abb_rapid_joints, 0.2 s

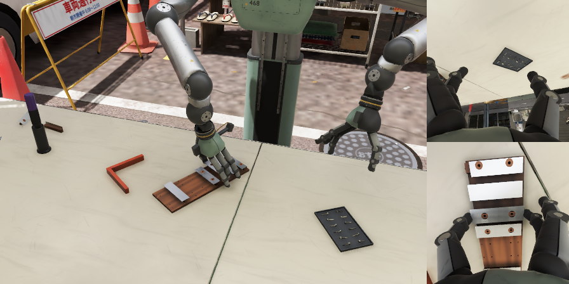R joints 78 13 -106 61 -69 13 82, 550 -65 33, -21 15 -97, 54 84 2, 90, tips 0 -55 145, 23 77 145, 0 53 147, -23 78 145. L joints 80 74 -97 116 -51 -18 3, 524 329 142, 40 -15 -91, 52 85 9, 111, tips 0 66 145, 23 -103 129, 0 -63 147, -23 -102 129. Torso joints 768. Base. Camera 1524 217 808, -80 -24 -56, -29 96 1
T_ROB_R: MoveAbsJ [78.1,12.7,-106.0,61.0,-69.0,13.3,82.3], vmax, fine, tool0;
T_ROB_R: g_MoveTo 89.9;
T_ROB_R: Set_thumb [0.0,-55.1,145.0];
T_ROB_R: Set_index [23.0,77.4,145.0];
T_ROB_R: Set_middle [0.0,52.5,147.0];
T_ROB_R: Set_ring [-23.0,77.6,144.9];
T_ROB_L: MoveAbsJ [79.7,73.6,-96.9,116.4,-51.4,-18.3,3.0], vmax, fine, tool0;
T_ROB_L: g_MoveTo 111.2;
T_ROB_L: Set_thumb [0.0,65.7,145.0];
T_ROB_L: Set_index [23.0,-102.7,128.9];
T_ROB_L: Set_middle [0.0,-63.2,147.0];
T_ROB_L: Set_ring [-23.0,-102.4,129.2];
Set_torso [768.3];
Set_base [0.0,0.0,0.0];

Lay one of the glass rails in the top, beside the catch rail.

T_ROB_R: MoveAbsJ [77.5,12.8,-106.0,61.5,-68.3,12.2,82.6], vmax, fine, tool0;
T_ROB_R: g_MoveTo 75.4;
T_ROB_R: Set_thumb [0.0,-43.6,145.4];
T_ROB_R: Set_index [23.0,77.4,144.9];
T_ROB_R: Set_middle [0.0,34.0,146.9];
T_ROB_R: Set_ring [-23.0,77.5,145.0];
T_ROB_L: g_MoveTo 111.5;
T_ROB_L: Set_thumb [0.0,66.5,145.0];
T_ROB_L: Set_index [23.0,-103.7,127.8];
T_ROB_L: Set_middle [0.0,-63.5,146.9];
T_ROB_L: Set_ring [-23.0,-102.3,129.3];
Set_base [0.0,0.1,0.0];
